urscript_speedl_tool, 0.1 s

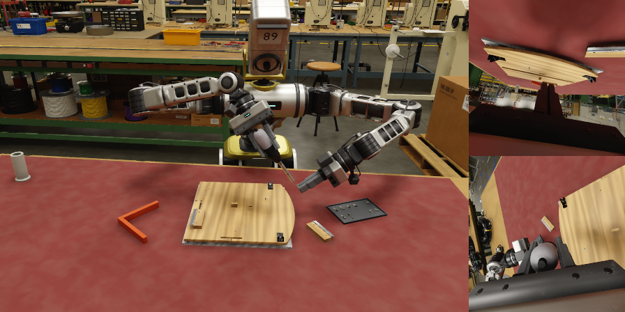R 96 414 938, 50 76 -41, -82 57 7, 33. L 197 537 949, -81 58 -7, 6 -3 -100, 2. Base. Camera 628, 0 42 91, 100 0 0

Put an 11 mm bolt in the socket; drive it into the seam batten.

speedl(in_tool([0.000, 0.000, 0.000, 0.00, 0.00, 0.00]), a=5) # right
rq_move(201) # right
speedl(in_tool([-0.004, -0.002, 0.005, 0.00, 0.00, 0.00]), a=5) # left
rq_move(255) # left
set_base([0.000, 0.000, 0.00])
